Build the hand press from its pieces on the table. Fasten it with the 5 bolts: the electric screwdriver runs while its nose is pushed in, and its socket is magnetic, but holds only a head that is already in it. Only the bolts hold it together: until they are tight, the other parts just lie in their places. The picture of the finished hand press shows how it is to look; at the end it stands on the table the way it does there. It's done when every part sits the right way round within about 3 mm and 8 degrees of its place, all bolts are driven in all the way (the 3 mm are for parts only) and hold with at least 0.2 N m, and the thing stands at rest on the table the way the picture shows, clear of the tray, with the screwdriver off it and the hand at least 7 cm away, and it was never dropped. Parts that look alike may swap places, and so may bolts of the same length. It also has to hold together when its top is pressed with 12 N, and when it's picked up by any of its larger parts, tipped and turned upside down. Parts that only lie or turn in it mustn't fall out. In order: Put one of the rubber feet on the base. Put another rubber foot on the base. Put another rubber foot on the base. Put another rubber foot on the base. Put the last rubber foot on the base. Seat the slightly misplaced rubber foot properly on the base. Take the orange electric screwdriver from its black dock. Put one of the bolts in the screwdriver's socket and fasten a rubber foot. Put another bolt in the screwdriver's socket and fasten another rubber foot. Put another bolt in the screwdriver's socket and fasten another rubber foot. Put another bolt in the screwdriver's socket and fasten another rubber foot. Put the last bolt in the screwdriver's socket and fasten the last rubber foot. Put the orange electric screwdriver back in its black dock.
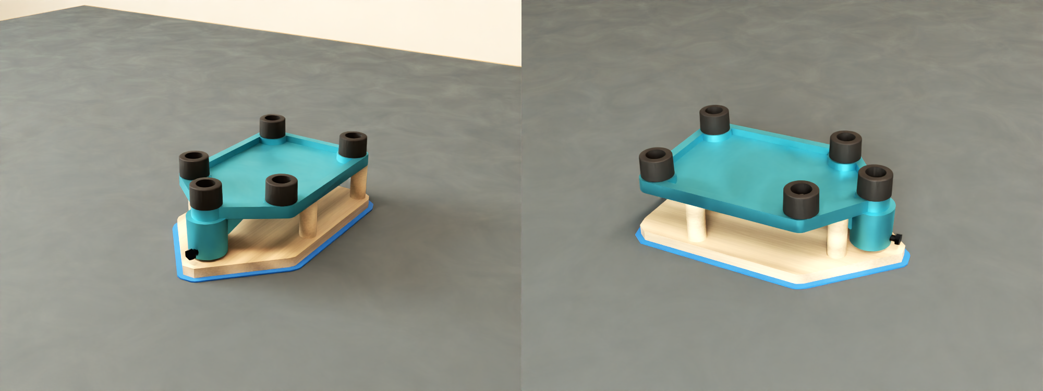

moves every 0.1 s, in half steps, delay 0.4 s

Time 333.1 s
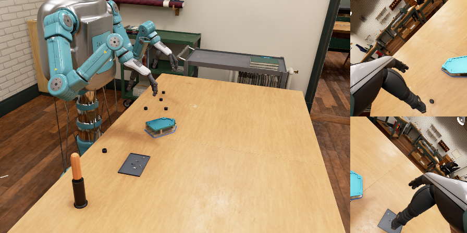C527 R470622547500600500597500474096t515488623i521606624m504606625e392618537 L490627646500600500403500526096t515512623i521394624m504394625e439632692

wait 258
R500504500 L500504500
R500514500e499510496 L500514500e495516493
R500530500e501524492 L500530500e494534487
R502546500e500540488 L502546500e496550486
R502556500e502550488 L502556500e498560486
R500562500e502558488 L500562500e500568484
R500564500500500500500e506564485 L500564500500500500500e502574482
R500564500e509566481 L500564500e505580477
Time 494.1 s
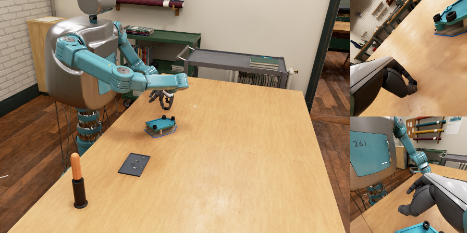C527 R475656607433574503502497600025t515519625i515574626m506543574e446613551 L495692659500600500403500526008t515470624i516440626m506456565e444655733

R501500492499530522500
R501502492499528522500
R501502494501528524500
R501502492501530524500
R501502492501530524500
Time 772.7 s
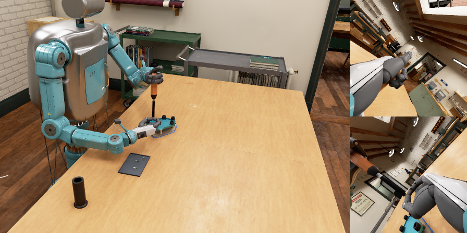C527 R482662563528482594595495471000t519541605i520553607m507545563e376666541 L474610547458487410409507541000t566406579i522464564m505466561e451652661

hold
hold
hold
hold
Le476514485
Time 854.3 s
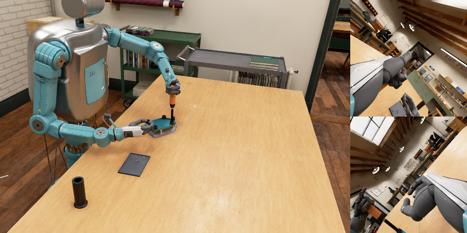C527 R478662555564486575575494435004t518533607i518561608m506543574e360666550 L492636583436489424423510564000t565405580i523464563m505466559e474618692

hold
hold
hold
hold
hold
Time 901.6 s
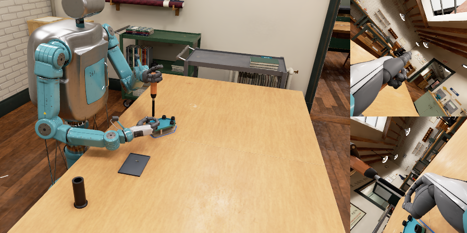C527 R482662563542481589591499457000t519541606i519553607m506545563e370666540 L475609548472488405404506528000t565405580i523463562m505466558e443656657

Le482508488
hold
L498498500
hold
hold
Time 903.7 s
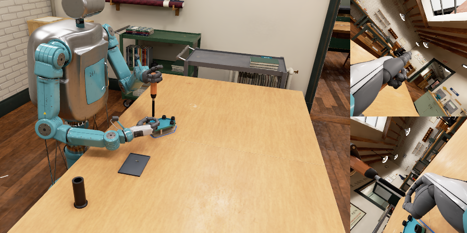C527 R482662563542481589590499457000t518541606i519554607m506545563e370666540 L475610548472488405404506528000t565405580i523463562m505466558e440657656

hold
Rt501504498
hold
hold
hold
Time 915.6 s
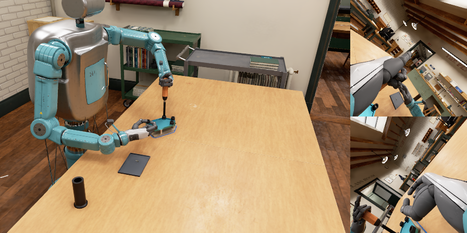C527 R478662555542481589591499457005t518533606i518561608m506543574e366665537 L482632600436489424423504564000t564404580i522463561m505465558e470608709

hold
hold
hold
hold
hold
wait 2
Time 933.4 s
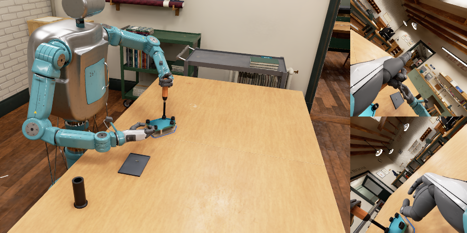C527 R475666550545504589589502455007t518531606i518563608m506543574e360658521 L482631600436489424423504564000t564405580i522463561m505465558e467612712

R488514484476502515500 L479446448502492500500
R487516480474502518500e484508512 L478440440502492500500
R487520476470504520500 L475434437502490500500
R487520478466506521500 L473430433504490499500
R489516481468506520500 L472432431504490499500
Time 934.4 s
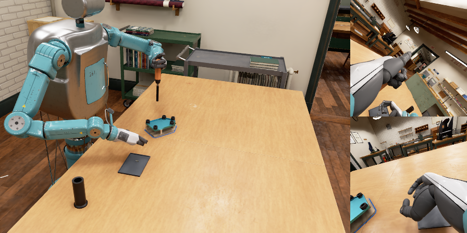C527 R469678539539560570585506447007t518531606i518563608m506543574e357647507 L474601577444491418417503556000t564405580i522463561m505465558e471618700

R495504491490532517500 L491478479500496500500
R495502491490532517500 L496488488
R495502491488532516500
R494500489488532516500e534522530
R494500489490534517500
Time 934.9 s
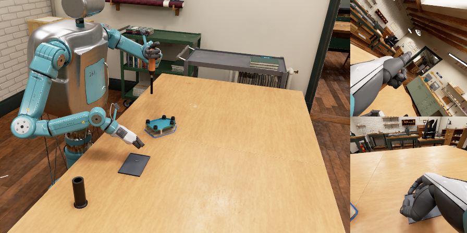C527 R467680535540576551570510430007t518531606i518563608m506543574e358654517 L469587564449491414414502551000t564404580i522463561m505465558e473625682

R496500488490534517500
R497500492490532517500
R497498492490532517500
R497498492490532517500
R499500494490532517500
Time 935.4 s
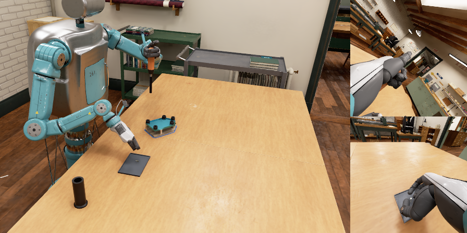C527 R465681531541586532544512411007t518531606i518563608m506543574e366661526 L469586562450491414413502550000t564404580i522463561m505465558e473626679

R499500496490532517500
R499500496490532517500
R499502496490532515500
R499504494490532515500e544502544
R499510492492526513500e533506562
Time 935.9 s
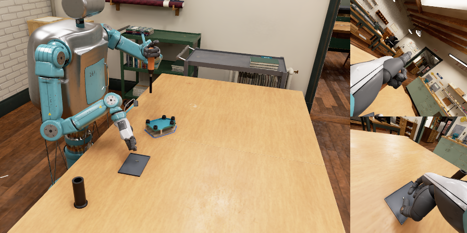C527 R464681528533594511511508401007t518531606i518563608m506543574e382665535 L468586562450491414413502550000t564404580i522463561m505465558e473626679

R497526492495514509500
R497536492
R497532494
R498520498500500500500e491500493
R500510500
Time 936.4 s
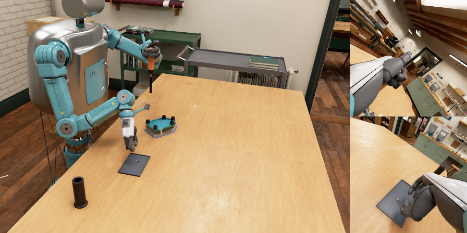C527 R464682526521598497485500401007t518531606i518563608m506543574e391666546 L469586562450491414413502550000t564404580i522463561m505465558e473626679

hold
hold
hold
hold
hold
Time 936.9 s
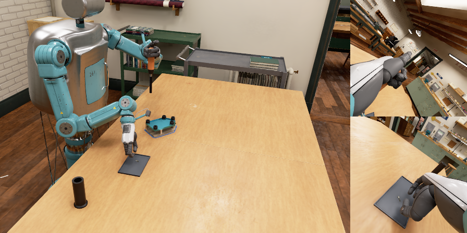C527 R463688525520598496484499401007t518531606i518563608m506543574e389666545 L468586562450491414413502550000t564404580i522463561m505465558e473626679

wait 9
R502502500
R504504499500498500500
R506508499
R506514497500496500500
R508516497500494500500
R507518495500494500500
R507516495500494500500
R506516497
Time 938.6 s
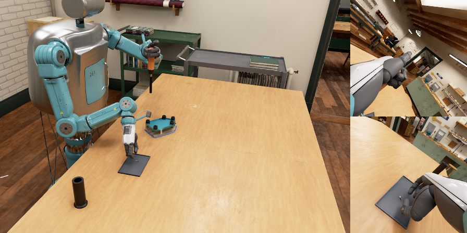C527 R464690524520598496486499401007t518531606i518563608m506543574e389666545 L469586562450491414413502550000t564404580i522463561m505465558e473626679

R504514499
R502512500
R500510500
R500508500
R500506500
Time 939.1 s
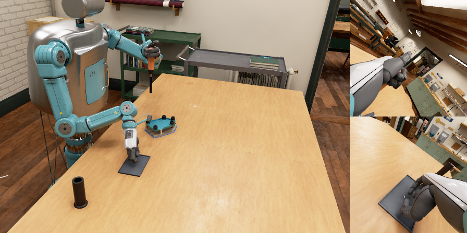C527 R466694524520598497489499401007t518531606i518563608m506543574e388666545 L469586562450491414413502550000t564404580i522463561m505465558e473626679

R500504500
hold
hold
hold
hold
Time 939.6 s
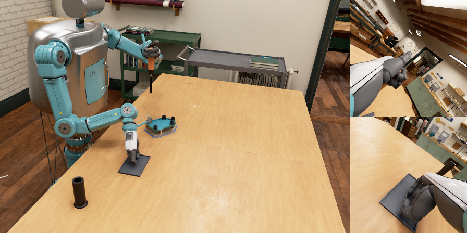C527 R466696523520598497489499401007t518531606i518563608m506543574e388666545 L469586562450491414413502550000t564404580i522463561m505465558e473626679

hold
hold
R500502500
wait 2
R500502500
hold
R498502500
R498502500
R500502500t499500500
hold
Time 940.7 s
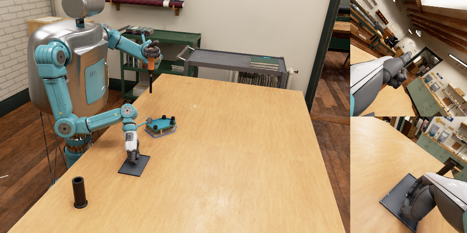C527 R466697523520598497490499401007t518531606i518563608m506543574e387666545 L469586562450491414413502550000t564404580i522463561m505465558e473626679

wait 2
Re496504533
Rt500501500i500498500
Rt500502500i500498499m500500499
Rt500504499i500496498m500500497
R500504500t501506498i501495498
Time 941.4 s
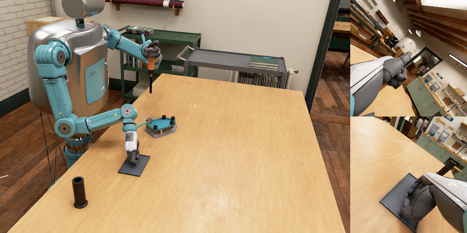C527 R466697523520598497490499401007t518531606i518563608m506543574e387666547 L468586562450491414413502550000t564404580i522463561m505465558e473626679

Rt500503499i500497499m500500497
Rt500503499i500497499m500500497
Rt500501500i500499500m500500497
Rt500502500i500498500m500500497
R500502500t500502500i500497500m500500497
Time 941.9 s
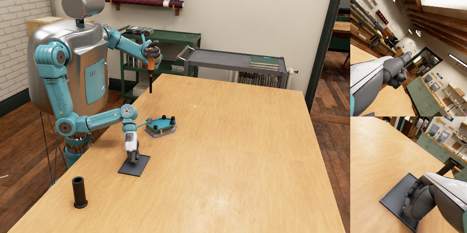C527 R466697524520598497490499401000t518536605i519558606m506543571e387667549 L468586562450491414413502550000t564404580i522463561m505465558e473626679

Rt500503500m500500497
R500504500i500497500m500500497
Ri500499500m500500497
Ri500499500m500501498
Rt500502500i500498500
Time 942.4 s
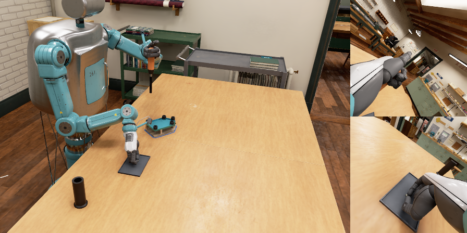C527 R466697524520598497489499401000t518539604i519555606m507543567e387667549 L468586562450491414413502550000t564404580i522463561m505465558e473626679

Rm500501499
hold
Rt500503499i500497499
R500502500
hold
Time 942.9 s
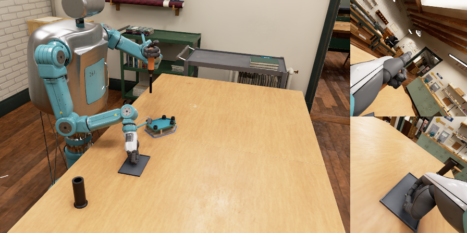C527 R466697524520598497489499401000t518540604i519554606m507544563e387667549 L468586562450491414413502550000t564404580i522463561m505465558e473626679

Rt500504499
hold
hold
hold
Ri501496498e503500594
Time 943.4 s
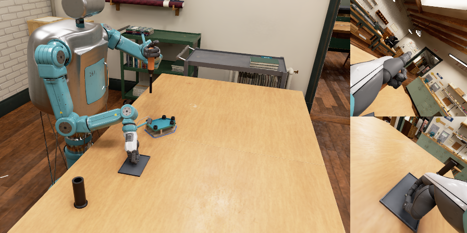C527 R466697524520598497489499401000t518540604i519554606m507545563e387667549 L468586562450491414413502550000t564404580i522463561m505465558e473626679

hold
hold
Rt500501500i500498499m500500501
Rm500500502
Rm500500503
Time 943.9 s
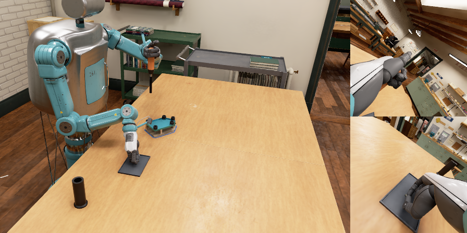C527 R466697523520598498489500401000t518541605i519554607m507545563e388666561 L468586562450491414413502550000t564404580i522463561m505465558e473626679

hold
Rm500500502
L500500500
hold
hold
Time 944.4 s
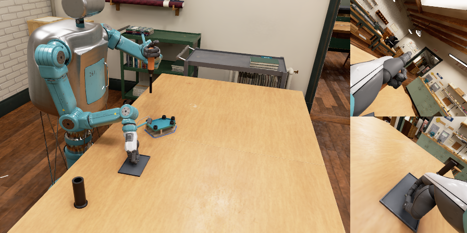C527 R466697524520598497489499401000t518541605i519554607m507545565e388666561 L468586562450491414413502550000t564404580i522463561m505465558e473626679

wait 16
R498500500e497502490
R498496500
R500490500e498502482
R500486500t501502499i501497499
R500484498t501503499e501500478
R500472502i501496498m500500499e504498471
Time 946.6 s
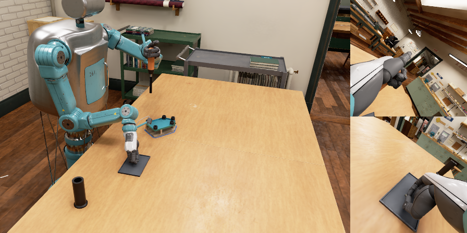C527 R466697524520598497490499401000t518541605i519554607m507544566e388667560 L469586562450491414413502550000t564404580i522463561m505465558e473626679

R503452504t500505498i500495498m500500498
R503446508502496498500m500500497e515498488
R504456514507492493500
R504472514510488486500
R502486512515484480500e466504490
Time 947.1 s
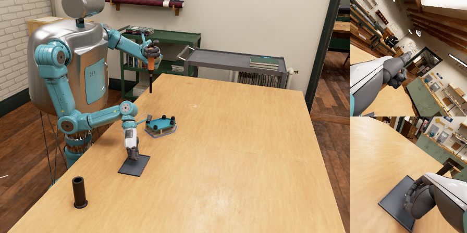C527 R466692524520598497490499401000t518541606i520553607m507545566e388667555 L468586562450491414413502550000t564404580i522463561m505465558e473626679

R499494508517480475500e454504472
R499496510519480475500e450504460
R502494514519480475500e452500456
R504490516519478475500m500501499e453496454
R504488518519478475500e454494460
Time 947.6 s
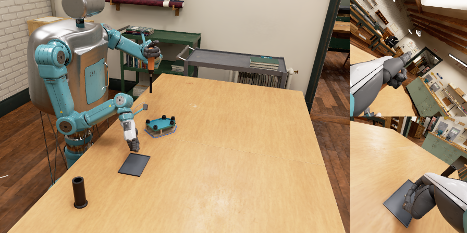C527 R467683527533594510502510401000t518541606i519553608m507545563e384667551 L468586562450491414413502550000t564404580i522463561m505465558e473626679

R504490518519478475500
R504492518519480475500
R504492518519480475500
R504490518519478475500
R504490516519478475500
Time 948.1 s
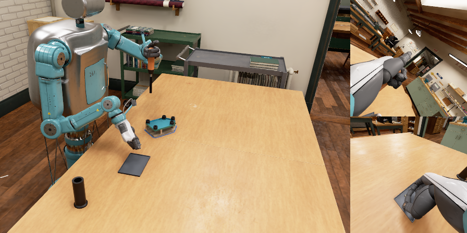C527 R469680533548581533525523406000t518541606i519553608m507545562e372666542 L468586562450491414413502550000t564404580i522463561m505465558e473626679

R506492515519480475500
R506494517519480475500
R507492519519478475500
R507492519519478473500e473484465
R506492517519480473500
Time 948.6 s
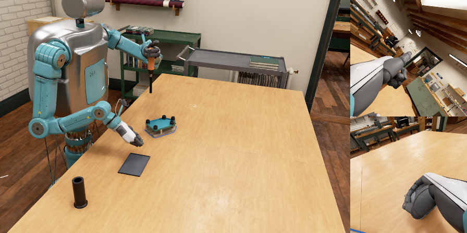C527 R470677538556562555548530418000t518541606i519553608m507545562e362665538 L469586562450491414413502550000t564404580i522463561m505465558e473626679

R506492517519480475500
R507492519519478475500
R507494521519478475500i501496497
R509492521519478475500
R509492519519480475500
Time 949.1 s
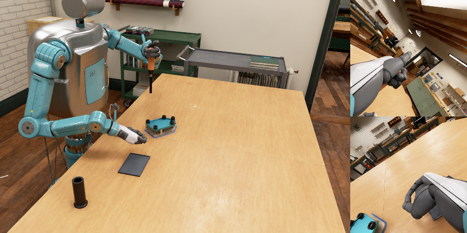C527 R472674544555538574569529434000t518541606i519553608m507545562e357661529 L469586562450491414413502550000t564404580i522463561m505465558e473626679

R508494515519480477500
R508494515519480477500
R509492519519480475500
R509490521521478473500
R508492517519478473500
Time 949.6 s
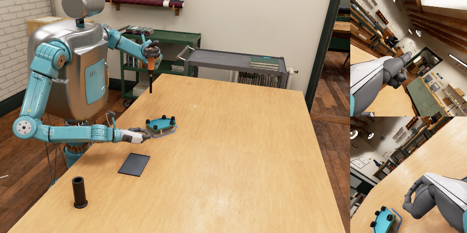C527 R474672549545514588586521453000t518541606i519553607m507545562e359655517 L469586562450491414413502550000t564404580i522463561m505465558e473626679

R508496511519478475500
R508494511517482477500
R510490517512486482500
R513484524507492491500
R518480530504496497500
